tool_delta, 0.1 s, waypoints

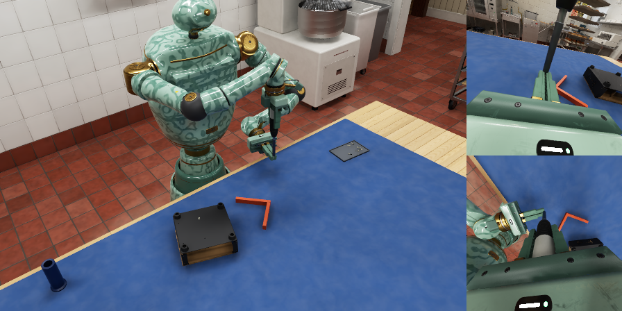R 113 724 1192, 1 100 0, 36 -1 -93, 30. L 109 879 1201, 37 8 -93, -93 0 -37, 2. Base. Camera 1008, -3 59 81, 100 5 0

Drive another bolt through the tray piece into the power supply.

R500499501501500500470 L500500500500511501498 B500499500
